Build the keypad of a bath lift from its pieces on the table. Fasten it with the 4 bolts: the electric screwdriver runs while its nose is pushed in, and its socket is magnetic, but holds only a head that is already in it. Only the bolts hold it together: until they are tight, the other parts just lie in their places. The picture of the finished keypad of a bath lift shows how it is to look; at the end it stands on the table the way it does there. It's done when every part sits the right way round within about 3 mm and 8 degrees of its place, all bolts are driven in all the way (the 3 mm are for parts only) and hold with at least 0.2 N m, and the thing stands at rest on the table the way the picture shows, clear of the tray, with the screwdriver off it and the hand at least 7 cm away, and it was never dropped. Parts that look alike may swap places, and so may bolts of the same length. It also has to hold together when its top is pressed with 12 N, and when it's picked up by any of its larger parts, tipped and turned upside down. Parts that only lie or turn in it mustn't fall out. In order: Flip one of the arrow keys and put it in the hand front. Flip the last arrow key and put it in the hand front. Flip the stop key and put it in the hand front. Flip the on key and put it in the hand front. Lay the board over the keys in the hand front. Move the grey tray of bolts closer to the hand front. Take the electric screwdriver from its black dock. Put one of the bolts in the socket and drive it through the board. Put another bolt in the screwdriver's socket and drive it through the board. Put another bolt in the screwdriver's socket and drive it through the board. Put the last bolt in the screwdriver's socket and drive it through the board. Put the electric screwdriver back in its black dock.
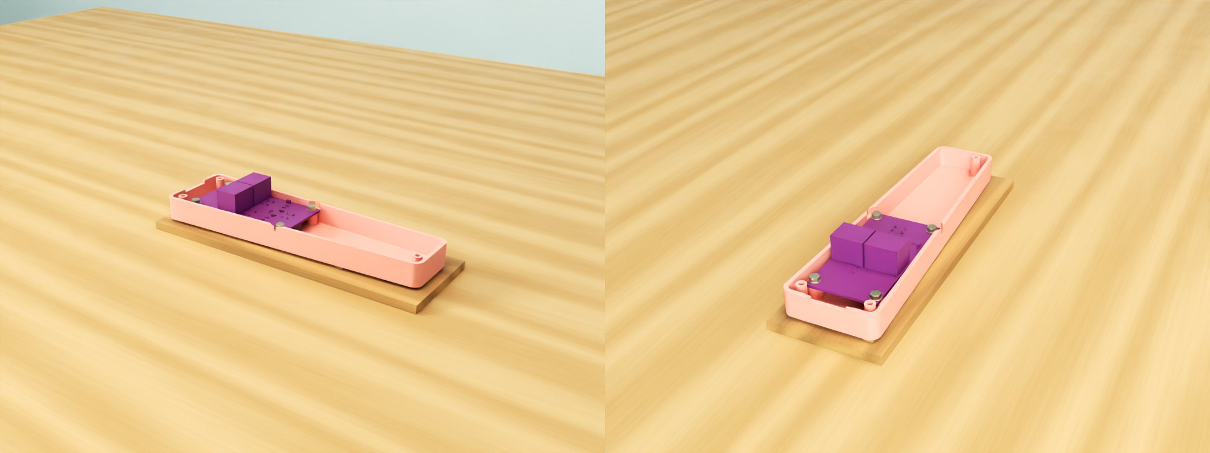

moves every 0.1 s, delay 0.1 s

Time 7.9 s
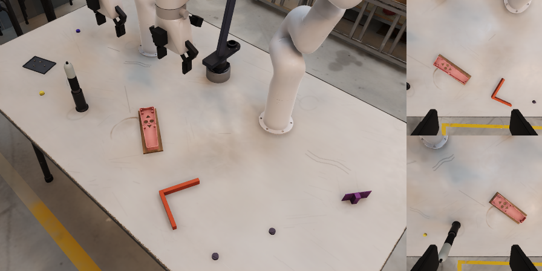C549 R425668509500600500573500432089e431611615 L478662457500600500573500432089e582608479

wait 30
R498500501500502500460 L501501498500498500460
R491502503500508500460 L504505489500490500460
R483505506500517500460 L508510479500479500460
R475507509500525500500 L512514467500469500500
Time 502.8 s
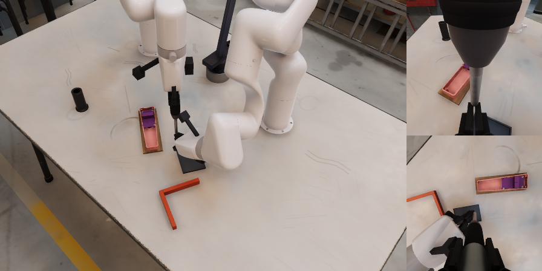C549 R476684447497600499486500599030e439623547 L479726444447551568579500562002e541613464

R501498500500466500500
R500498500500468499500
R500498500500470499500
R500499500500474499500
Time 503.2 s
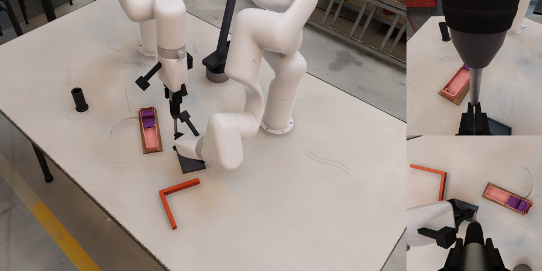C549 R476684447498600498440500580030e437623547 L479726444447551568579500562002e541613464

R501499500500482500500
R501499500500489500500
hold
R500499500
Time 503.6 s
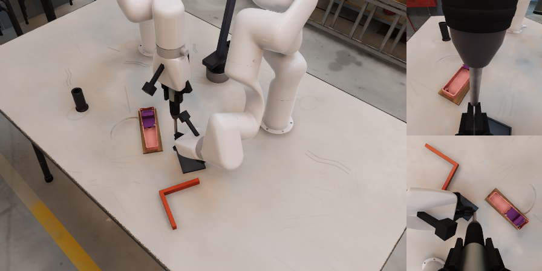C549 R476684447499600497419501559030e435623547 L479726444447551568579500562002e541613464

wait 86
R500498500
L500501500500500500514
R500497500 L500501500500500500508
hold
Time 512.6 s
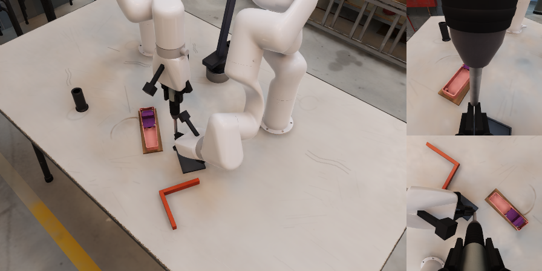C549 R476684447499600497419501559030e435623547 L479726444447551568579500562001e541613464

hold
R500498500
R499488501e498501499
R495480504 L502500497
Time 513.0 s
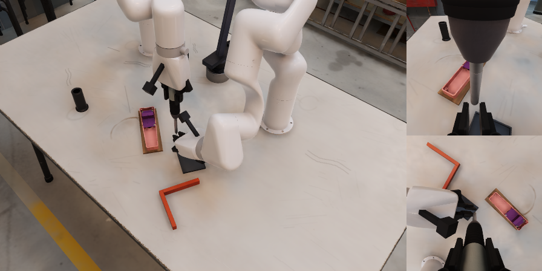C549 R476683447499600497419501559030e435623547 L479726444447551568579500562014e541613464

R481481513 L509502488
R469491524501501499500 L512503482500500500493
R461502529 L497501493501500497500
R460509531502501499500 L476498511502501494500
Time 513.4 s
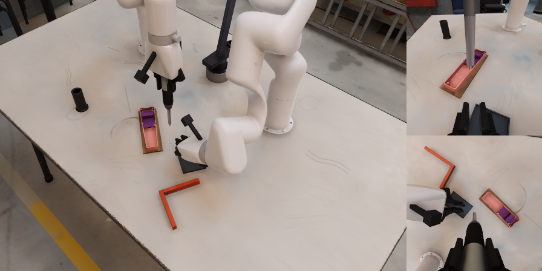C549 R469677452499600497419501559030e433618554 L482727440447551568579500562014e540614462

R460513531 L462497525502502493500
R461516529501502500500 L459499528501500493500e489501513
R465521527 L457502532501501493500
R470527523501501500500 L459506531502500493500
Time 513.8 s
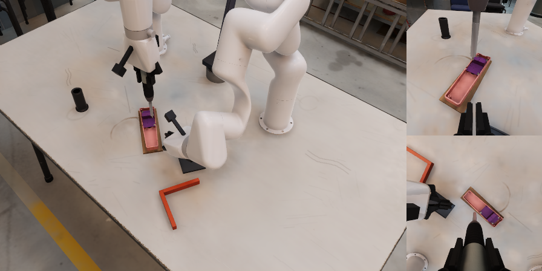C549 R453682465500600498420501560030e436610571 L469726447453554570579491560004e536614465

R483530513501501500500 L467513524501500495500
R493531505 L474517519501500496500
R500527501 L485520511
R501518500 L495517502
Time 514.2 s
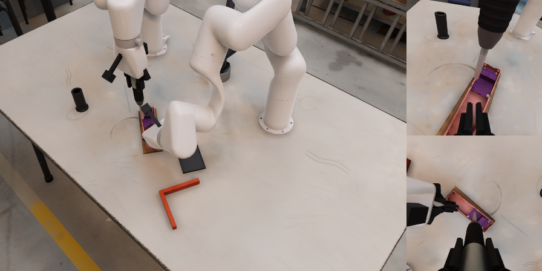C549 R445695471500600500421501562030e439609576 L454731458459556572579482559004e528618468

R502509500 L500511499
R500503500 L500504500
hold
hold
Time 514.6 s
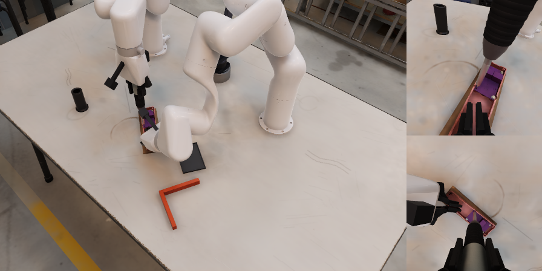C549 R445700472500600499421501562030e437609574 L453736459459556572578482559004e524620467

hold
hold
hold
hold
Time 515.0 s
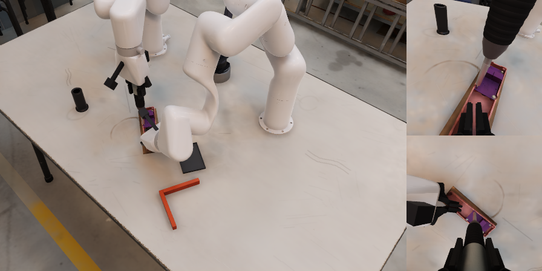C549 R445700471500600499421501562030e437609574 L453736459458556571578482560004e524620467

hold
hold
hold
hold
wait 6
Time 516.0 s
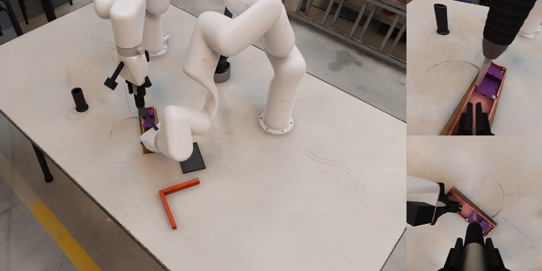C549 R445700471500600499421501562030e437609574 L453736459458556571578482560004e524620467

hold
hold
hold
hold
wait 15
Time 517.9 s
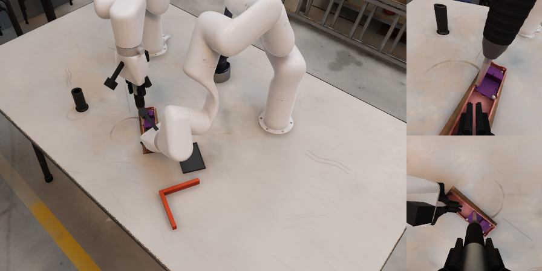C549 R445700471500600499421501562030e437609574 L453736459458556571578482560004e524620467

hold
hold
hold
hold
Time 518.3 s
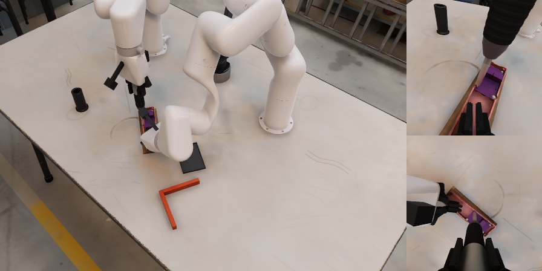C549 R445700471500600499421501562030e437609574 L453736459458556571578482560004e524620467

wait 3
R500500500 L500501500
R500501499 L499503501
R500502499 L499505501
R500501500 L499506500
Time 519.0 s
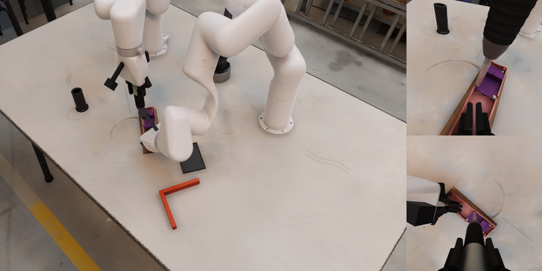C549 R445701471500600499421501562030e437609574 L453737459458556571578482560004e524621467

L500506499
L501505500
L501504501
L500504500
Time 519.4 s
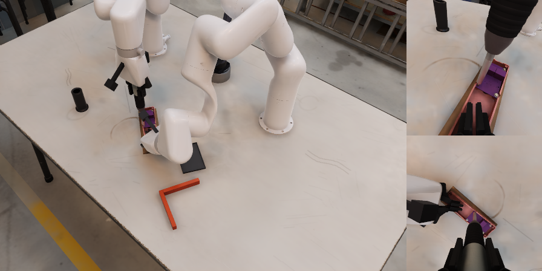C549 R445701471500600499421501562030e437610574 L453739459458556571578482560004e523622467

L500504500
L499503500
L499503501
L499503501
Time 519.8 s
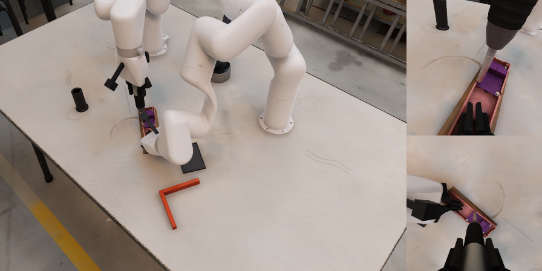C549 R445701471500600499421501562030e437610574 L453740459458556571578482560004e522623466

L500504501
hold
L501504501
L501504501
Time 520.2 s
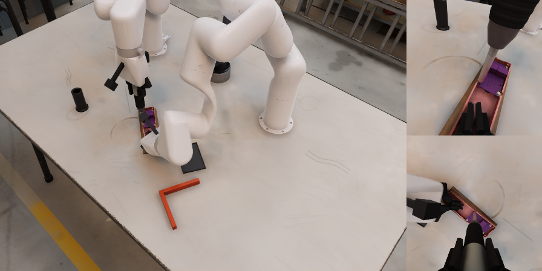C549 R445701471500600499421501562030e437610574 L452740459458556571578483560003e521623466

hold
hold
hold
hold
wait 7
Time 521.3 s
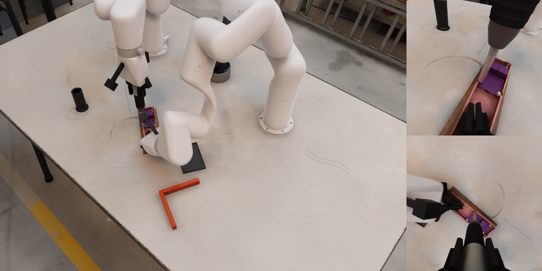C549 R445701471500600499421501562030e437610574 L452741459458556571578483560003e521623466

hold
hold
hold
hold
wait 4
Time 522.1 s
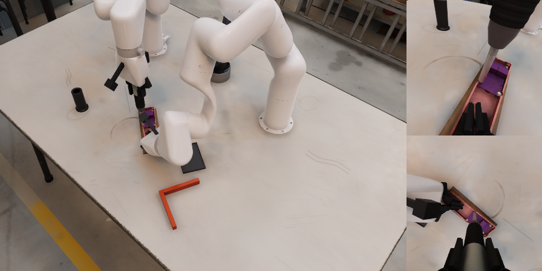C549 R445701471500600499421501562030e437610574 L452741459458556571578483560003e521623466

hold
hold
hold
hold
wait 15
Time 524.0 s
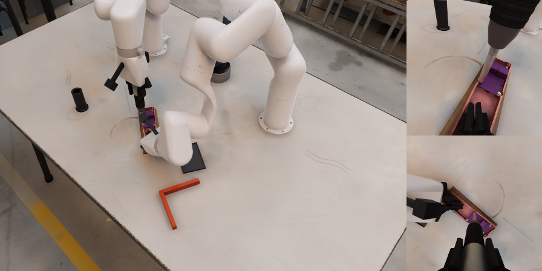C549 R445701471500600499421501562030e437610574 L452741459458556571578483560003e521623466

hold
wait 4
R500500500
R500501500
R500503500
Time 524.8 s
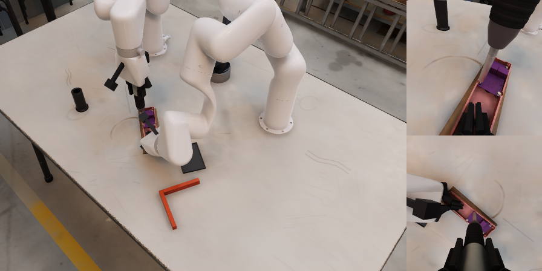C549 R445701471500600499421501562030e437610574 L452741459458556571578483560003e521623466

R500503499
R500502499
hold
R500499500
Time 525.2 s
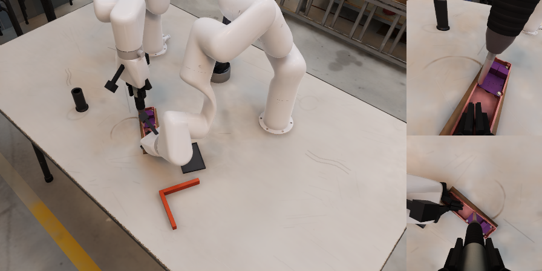C549 R445703471500600499421501562030e436610573 L452741459458556571578483560003e521623466

hold
hold
hold
hold
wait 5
